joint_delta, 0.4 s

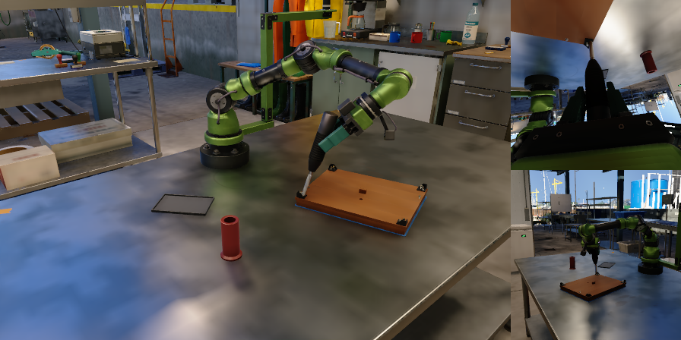R joints -37 61 -56 57 -121 -138 -7, 437 7 182, -49 -56 -67, 75 -66 1, 40. Camera 1079 -730 534, -71 57 -40, 63 78 -2

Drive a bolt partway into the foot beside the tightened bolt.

R501498500499502494503491
